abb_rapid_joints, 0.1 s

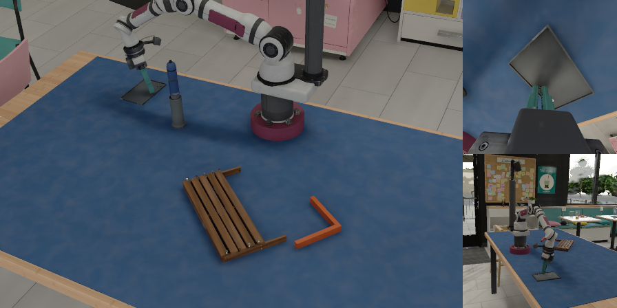R joints 89 67 55 -28 84 -66, -3 -485 20, -5 23 -97, -73 -68 -12, 6. Camera 1446 665 1130, -68 -40 -61, -46 88 -6
MoveAbsJ [88.9,66.8,55.4,-27.6,84.5,-65.8], vmax, fine, tool0;
g_MoveTo 6.0;

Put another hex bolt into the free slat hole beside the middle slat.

MoveAbsJ [88.7,64.6,56.2,-28.2,86.2,-66.4], vmax, fine, tool0;
g_MoveTo 0.1;
